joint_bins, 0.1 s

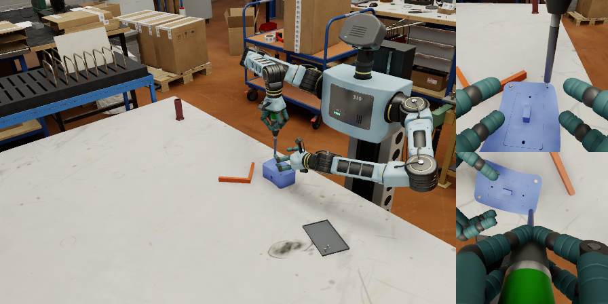R joints 123 53 -99 122 -64 94 -32, 366 -166 208, -2 1 -100, 17 -98 -1, 0, tips 20 -5 125, 19 6 126, -19 10 128, -19 -15 130. L joints 70 41 -92 114 -56 17 -147, 389 -102 106, 0 -96 -29, -100 0 0, 54, tips 19 35 118, 19 -35 118, -19 -35 118, -19 35 118. Torso joints 570. Base. Camera 1352 833 929, -52 -69 -51, -78 63 -6

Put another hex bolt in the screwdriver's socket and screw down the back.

128 128 128 129 127 128 128 0 128 128 128 128 128 128 128 128 128 128 128 128 128 128 128 128 128 128 128 124 128 128 128 128 128 128 128 128 128 128 128 128 128 128 128 128
